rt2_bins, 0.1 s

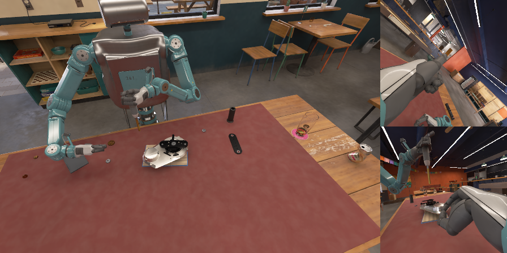R 419 -232 114, -36 80 -49, 69 58 43, 0, tips 17 41 106, 19 53 107, 6 45 63. L 433 -102 405, -9 -99 6, -100 9 0, 0, tips 65 -95 79, 22 -35 69, 5 -34 66. Base. Camera 1103 17 850, -67 21 -71, 29 96 1

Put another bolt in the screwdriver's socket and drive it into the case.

0 129 135 130 136 138 121 255 128 128 128 128 128 128 128 128 128 128 122 132 128 128 128 255 128 128 128 128 128 128 128 128 128 128 128 128
